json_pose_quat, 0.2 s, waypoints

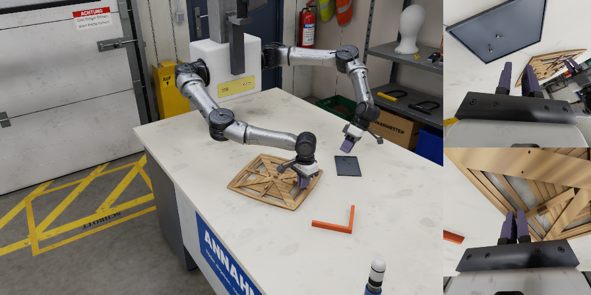R 657 -57 44, 0 0 -100, -100 -2 0, 6. L 608 210 81, -8 -48 -87, 45 -80 40, 22. Base. Camera 1524 -851 896, -77 40 -51, 49 87 -6
{"right": {"position": [0.657, -0.057, 0.044], "rotation": [0.000, -0.715, 0.699, 0.001], "gripper": 0.006}, "left": {"position": [0.608, 0.210, 0.081], "rotation": [0.233, 0.944, 0.215, -0.094], "gripper": 0.022}, "base": [0.000, 0.000, 0.000]}

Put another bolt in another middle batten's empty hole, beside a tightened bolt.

{"right": {"gripper": 0.000}, "left": {"position": [0.611, 0.210, 0.079], "rotation": [0.190, 0.909, 0.356, -0.105]}}
